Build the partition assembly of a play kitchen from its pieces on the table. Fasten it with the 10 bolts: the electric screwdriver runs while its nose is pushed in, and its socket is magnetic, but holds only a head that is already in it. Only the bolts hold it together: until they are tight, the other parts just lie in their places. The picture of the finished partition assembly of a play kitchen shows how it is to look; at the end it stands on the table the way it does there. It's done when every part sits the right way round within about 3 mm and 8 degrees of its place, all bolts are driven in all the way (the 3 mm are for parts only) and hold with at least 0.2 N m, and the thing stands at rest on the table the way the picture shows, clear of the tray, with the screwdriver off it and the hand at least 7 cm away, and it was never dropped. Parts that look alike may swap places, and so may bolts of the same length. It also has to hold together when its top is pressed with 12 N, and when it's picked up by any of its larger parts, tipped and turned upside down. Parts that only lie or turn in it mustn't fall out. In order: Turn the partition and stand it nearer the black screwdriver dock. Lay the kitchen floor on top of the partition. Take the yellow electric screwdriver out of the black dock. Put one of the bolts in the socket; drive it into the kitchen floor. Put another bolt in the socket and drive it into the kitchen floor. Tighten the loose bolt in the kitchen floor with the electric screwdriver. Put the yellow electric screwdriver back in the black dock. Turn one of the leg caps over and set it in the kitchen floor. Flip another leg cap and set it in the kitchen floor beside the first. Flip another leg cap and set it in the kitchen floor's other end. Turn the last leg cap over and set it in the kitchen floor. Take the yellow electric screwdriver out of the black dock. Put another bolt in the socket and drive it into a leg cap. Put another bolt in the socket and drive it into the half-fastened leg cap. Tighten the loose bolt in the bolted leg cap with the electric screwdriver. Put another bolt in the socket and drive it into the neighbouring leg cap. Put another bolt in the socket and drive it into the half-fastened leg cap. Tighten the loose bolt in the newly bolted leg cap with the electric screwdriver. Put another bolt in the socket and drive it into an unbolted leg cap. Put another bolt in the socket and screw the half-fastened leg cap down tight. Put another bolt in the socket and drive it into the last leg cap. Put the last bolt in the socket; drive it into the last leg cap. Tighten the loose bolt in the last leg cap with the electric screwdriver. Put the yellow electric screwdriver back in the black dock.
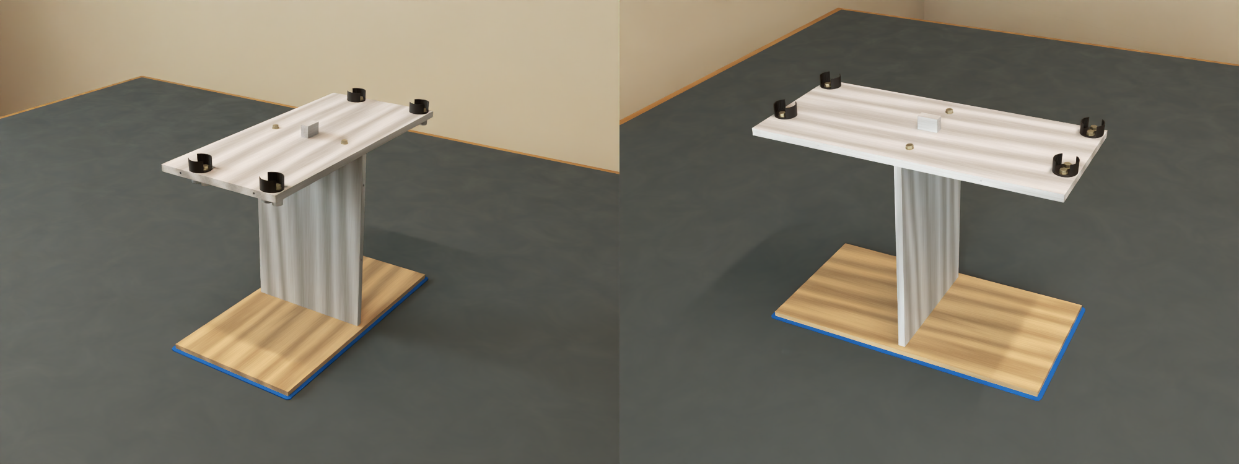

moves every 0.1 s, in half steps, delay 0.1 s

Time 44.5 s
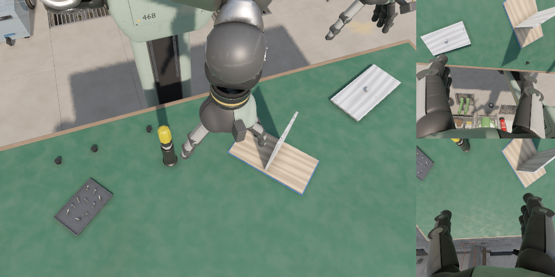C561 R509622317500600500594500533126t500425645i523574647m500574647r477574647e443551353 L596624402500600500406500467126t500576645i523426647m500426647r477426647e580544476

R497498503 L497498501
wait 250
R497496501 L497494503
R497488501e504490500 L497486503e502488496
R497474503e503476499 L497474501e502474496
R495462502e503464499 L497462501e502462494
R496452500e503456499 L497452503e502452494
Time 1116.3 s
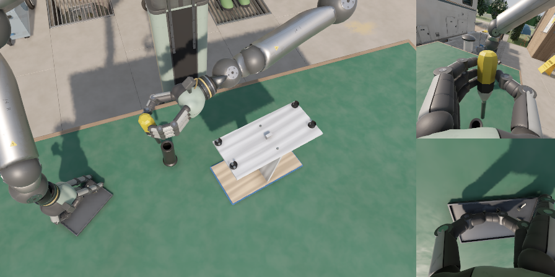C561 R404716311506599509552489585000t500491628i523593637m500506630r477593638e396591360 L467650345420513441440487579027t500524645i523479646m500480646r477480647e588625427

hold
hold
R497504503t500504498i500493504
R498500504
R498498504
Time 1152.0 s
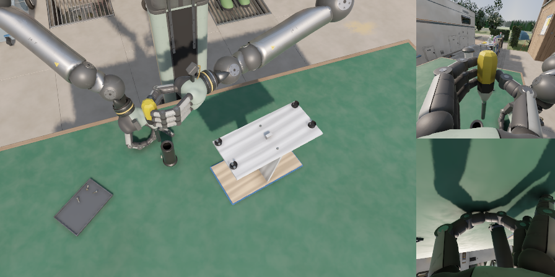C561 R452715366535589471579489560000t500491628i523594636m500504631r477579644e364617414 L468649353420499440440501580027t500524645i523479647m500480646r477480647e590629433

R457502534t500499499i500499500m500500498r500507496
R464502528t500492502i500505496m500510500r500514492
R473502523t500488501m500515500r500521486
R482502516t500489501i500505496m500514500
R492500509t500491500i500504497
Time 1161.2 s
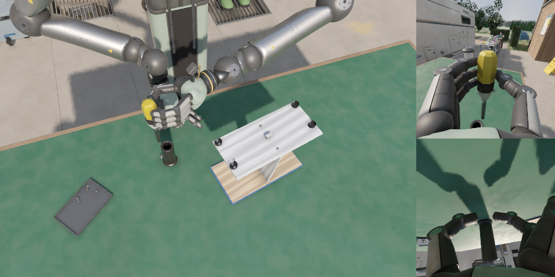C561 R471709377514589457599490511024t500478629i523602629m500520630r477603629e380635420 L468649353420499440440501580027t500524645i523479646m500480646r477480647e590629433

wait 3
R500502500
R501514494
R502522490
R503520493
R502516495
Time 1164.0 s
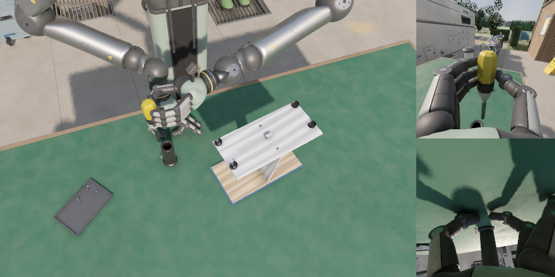C561 R471715374513589457599491512012t500482628i523602629m500512630r477603629e382637422 L468649353420499440440501580027t500524645i523479646m500480646r477480647e590629433

Rm500495500
Rt500504500m500495500
Rt500504501m500495500
Rt500504501
Rt500504501
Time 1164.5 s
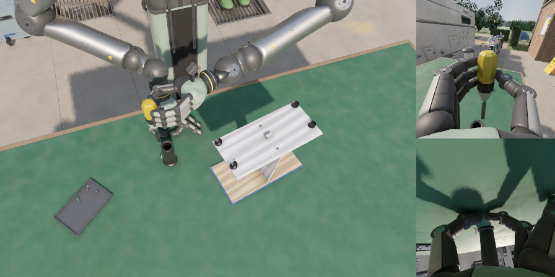C561 R471716374514589457599491512002t500486628i523602629m500506630r477603629e382637422 L468649353420499440440501580027t500524645i523479646m500480646r477480647e590629433

Rt500504500
Rt500504500
Rt500504500
Rt500504500
Rt500504501
R503504503t500499500
Rt500501499i500498502m500495497r500498502
R503502503t500503498i500494505m500493496r500494505
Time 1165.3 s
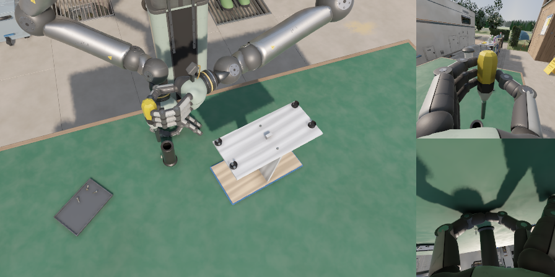C561 R471716374514589457599490512000t500490628i523602629m500505631r477602629e382637422 L468649353420499440440501580027t500524645i523479646m500480646r477480647e590629433

Rm500493496r500494505
Ri500494505r500494505
Ri500494505r500494505
Ri500494505r500494505
Ri500494505r500493505
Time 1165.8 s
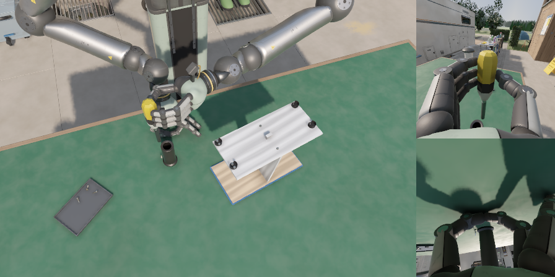C561 R471716374514589457599490512000t500491628i523598633m500504630r477595636e382637423 L468649353420499440440501580027t500524645i523479646m500480646r477480647e590629433

Ri500492506
Ri500491506
Rr500497502
Ri500493505r500497502
hold
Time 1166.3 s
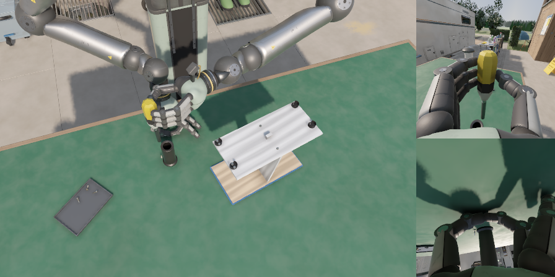C561 R472716374515589457599489512000t500491628i523596635m500504630r477588641e382637423 L468649353420499440440501580027t500524645i523479646m500480646r477480647e590629433

R497502503
R498502505
R501500513
R505500519
R514500528i500493505
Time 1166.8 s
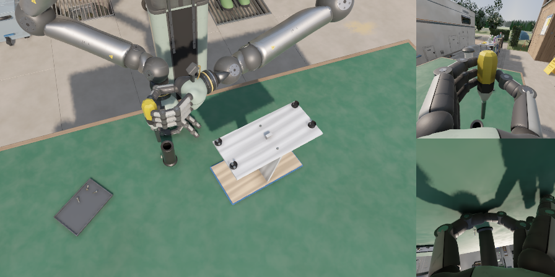C561 R472715375515589457599489511000t500491628i523595636m500504630r477586642e382637423 L468649353420499440440501580027t500524645i523479646m500480646r477480647e590629433

R524502535i500493504
R535504535i500494504
R542506534i500496503
R545508533t500501499i500501500m500497498r500503498
R544510530t500495501i500509494m500506500r500508495e555526469
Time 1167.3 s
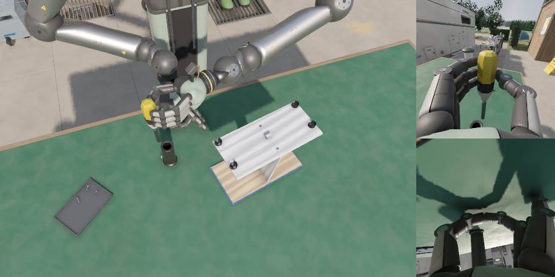C561 R480714382516589457599487510000t500491628i523584643m500504630r477586642e387640421 L468649353420499441441501580027t500524645i523479646m500480646r477480647e590629433

R535512524t500489501i500516488m500514500r500514489
R525510517t500488501i500517487m500515500
R515506511t500491501r500510492
Ri500510491r500506495
Rt500497501
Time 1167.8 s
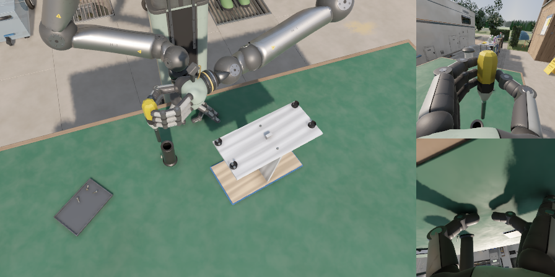C561 R487715386515589457599489511021t500480629i523600631m500518630r477601630e396644416 L469649353420499440440501580027t500524645i523479646m500480646r477480647e590629433

R499500502t500497501i500502498
R499492502i500503497r500501499
R497480501
R500470500t500499500
R501468503t500501500
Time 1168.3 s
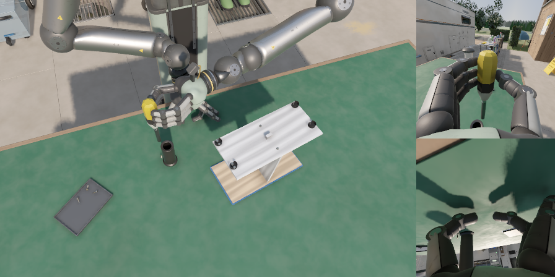C561 R486713386514589457599490512025t500477629i523600631m500520630r477601631e397644414 L468649353420499440440501580027t500524645i523479646m500480646r477480647e590629433

R502470501
R500476500
R499486502
hold
hold
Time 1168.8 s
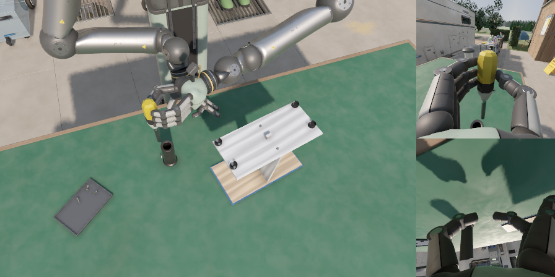C561 R486707386514589457599490512024t500478629i523600631m500520630r477601631e400643407 L468649353420499440440501580027t500524645i523479646m500480646r477480647e590629433

hold
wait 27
Lr500514496
hold
hold
Lr500514495
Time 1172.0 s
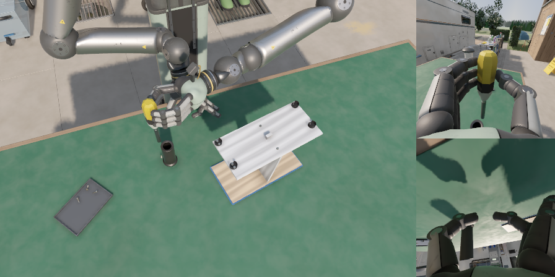C561 R486707386514589457599490512024t500478629i523600631m500520630r477601631e400643407 L468649353420499440440501580027t500524645i523479646m500480646r477480647e590629433

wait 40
Ri500502498
R501498503503504499500t500504500m500496500 L505492504
R499496502505512498500t500505500m500495500 L508486506
R497496501508522497500 L516474507
R498496499511532494500t500504500m500495500e510504502 L526460511e529478504
R498494499517542492500t500503500 L536450513
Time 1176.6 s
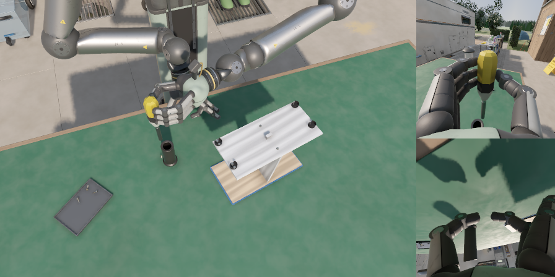C561 R486707386512591459599488502016t500482629i523600632m500516630r477601631e401644407 L470646353420499441441501580027t500524645i523479646m500480646r477480647e592628434

R496492498521550492500t500499500m500499500e509508515 L539442515
R494492499523554493500t500502498i500501499m500496498r500499500 L543438517
R495492498520556494500t500503497i500497502m500494497r500496504e516512518 L542436518e546460516
R496492500520556494500i500494504r500493506 L542436518
R494492499520556494500t500503499i500494505r500493505e519512517 L542436518
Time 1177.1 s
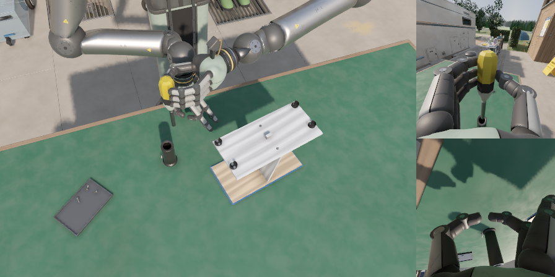C561 R485706385503596474588485455008t500485628i523598633m500511629r477598633e404646411 L481631357420499440440501580027t500524645i523479646m500480646r477480647e604618438

R496490500520556494500t500500502i500509493m500504503r500505495e520512520 L538442517
R496490500519556495500i500511491m500505503r500506495e518512523 L531454514
R495492498518554495500i500509493r500509493 L522464510
R494494499517546496500 L514478508
R496494498512534497500i500503497r500502498e514508517 L507486505
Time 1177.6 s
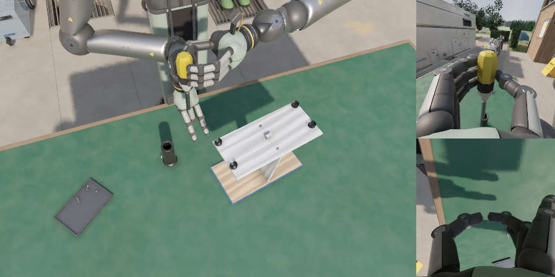C561 R483704385499600492551494414008t500486629i523599632m500512630r477601631e408649417 L491618361420499440440501580027t500524645i523479646m500480646r477480647e613609443

R496496498507524499500 L501494503499500502500
R497498501504514500500e505504513
Rr500503497
hold
hold
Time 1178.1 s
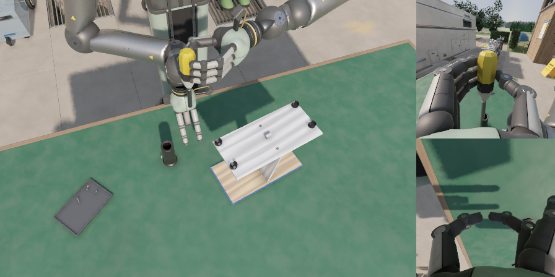C561 R483703385500600500533500405009t500486629i523602629m500512631r477600632e410650420 L492616361420498440440501580027t500524645i523479646m500480646r477480647e614609444

hold
hold
hold
hold
hold
hold
hold
hold
hold
hold
hold
hold
hold
hold
hold
hold
hold
hold
hold
hold
hold
hold
hold
hold
hold
hold
hold
hold
hold
hold
hold
hold
hold
hold
hold
hold
hold
hold
hold
hold
hold
hold
hold
hold
Lr500515495
hold
hold
hold
hold
hold
hold
hold
hold
hold
hold
hold
hold
hold
hold
hold
hold
hold
hold
Lm500512496
hold
hold
hold
hold
hold
hold
hold
hold
hold
hold
hold
hold
hold
hold
hold
hold
hold
hold
hold
hold
hold
Li500514495
hold
hold
hold
hold
hold
hold
hold
hold
hold
hold
hold
hold
hold
hold
hold
hold
hold
hold
hold
hold
hold
hold
hold
hold
hold
hold
hold
hold
hold
hold
hold
hold
hold
hold
hold
hold
hold
hold
hold
hold
hold
hold
hold
hold
hold
hold
hold
hold
hold
hold
hold
hold
Lr500515494
hold
hold
hold
Lr500515495
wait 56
Lr500514495
hold
hold
hold
hold
hold
hold
hold
hold
Re503506528
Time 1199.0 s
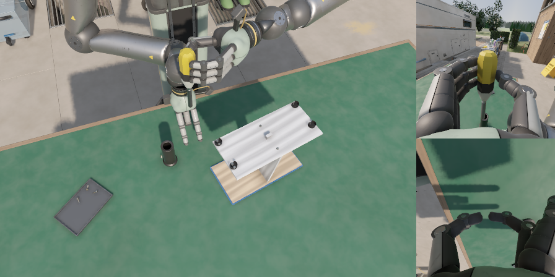C561 R483703385500600500533500406009t500486629i523602629m500512631r477601631e410650420 L492616361420498440440501580027t500524645i523479646m500480646r477480647e614609444

Re504508550
Re505508553
Re506506546
Re509506545
Re511504544
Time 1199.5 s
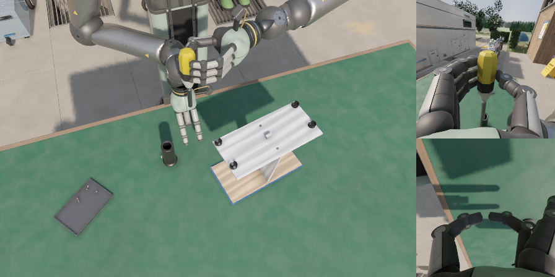C561 R483703385499600500533500406009t500486629i523602629m500512631r477601631e412652433 L492616361420498440440501580027t500524645i523479646m500480646r477480647e614609444

R499498502e512502542
Re513502541
Re516502538
Re519502537
Rt500499500m500501500e519500532
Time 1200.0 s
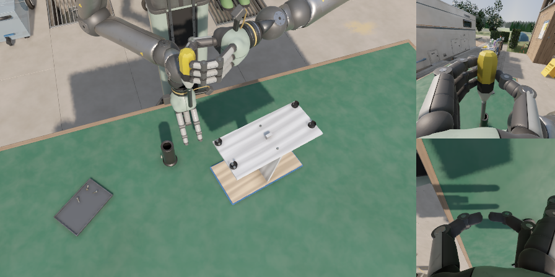C561 R483703385499600500533500406009t500486629i523602629m500512631r477601631e416653444 L492616361420498440440501580027t500524645i523479646m500480646r477480647e614609444

R496500500496494498500t500498500m500503500
R493500497492484499500
R486500492487472501500m500502500
R482500490482460501500
R478502486478450501500
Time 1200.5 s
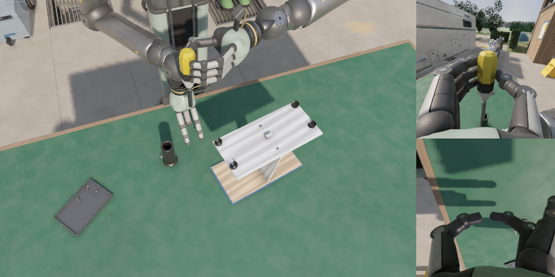C561 R481703384500600494544495410013t500484629i523602629m500515631r477601631e413652445 L492616361420498440440501580027t500524645i523479646m500480646r477480647e614609444

R475502482475442502500
R473502482475438502500
R476500481477438503500
R475500478477438503500
R475502478480436502500
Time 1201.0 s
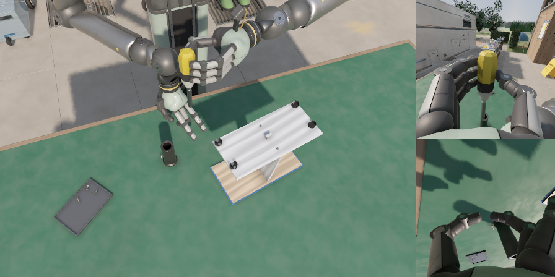C561 R475704378506596474584480449014t500484629i523602629m500515631r477601631e395646441 L492616361420498440440501580027t500524645i523479646m500480646r477480647e614609444

R474502480481436503500e460478511
R474500480484436502500e462478501
R474500475486436503500
R474502475488436501500
R475500472489434500500
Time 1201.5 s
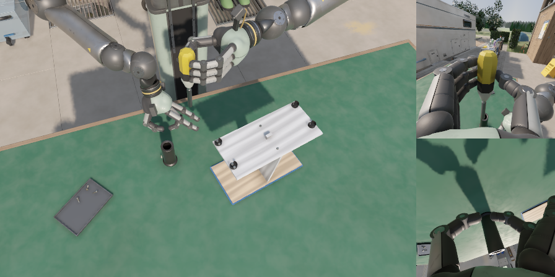C561 R469704371523591467597479511014t500484629i523602629m500515631r477601631e383639440 L492616361420498440440501580027t500524645i523479646m500480646r477480647e614608444

R475500472491432500500
R478502471492432503500
R482500470493434501500
R488500468493434501500
R492502468495434502500
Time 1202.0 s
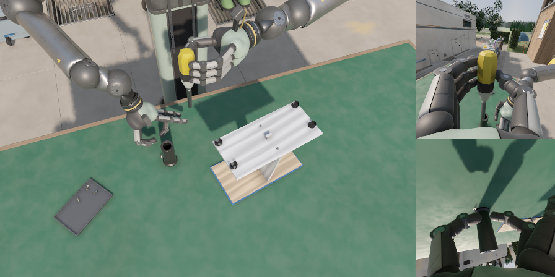C561 R463705363540589479571484568014t500484629i523602629m500515631r477601631e374631424 L492616361420499440440501580027t500524645i523479646m500480646r477480647e614609444

R497506468495438502500
R501508468493440501500e525502437
R502510475496452500500
R503512484497466501500
R501514492497478501500
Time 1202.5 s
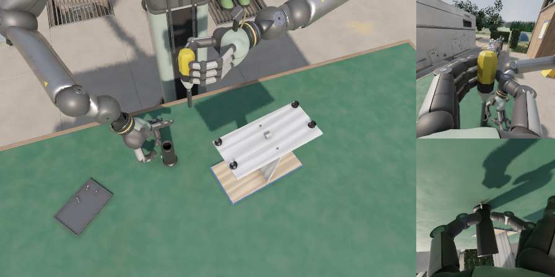C561 R462707354545589500520489597014t500484629i523602629m500515631r477601631e379629405 L492616361420499440440501580027t500524645i523479646m500480646r477480647e614609444

R501512498500490500500
R500506500500498500500
hold
R501498503
Li500515494
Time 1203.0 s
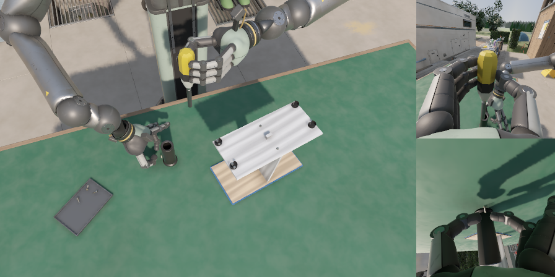C561 R462710353545589503513490599014t500484629i523602629m500515631r477601631e380629404 L492616361420499440440501580027t500524645i523479646m500480646r477480647e614609444

hold
hold
Li500514495
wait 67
R501500503
R505506502
R510512502
